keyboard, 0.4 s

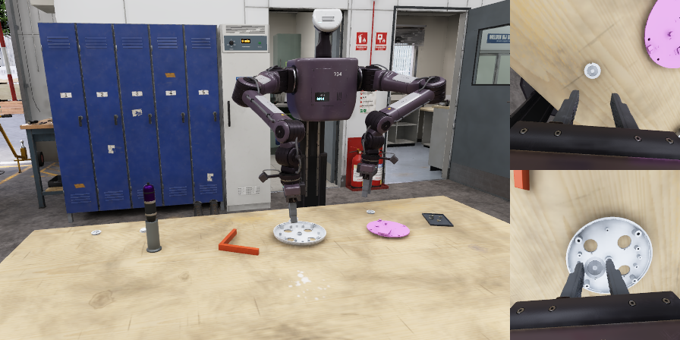R 119 429 1092, 8 100 3, -1 -3 100, 33. L 436 428 1337, -6 100 -1, -49 -4 -87, 48. Base. Camera 1273, 0 24 97, 100 2 0

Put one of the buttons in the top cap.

R> a6 f36 s6 k1 q1 j3 x4 L> d3 f13 w1 l2
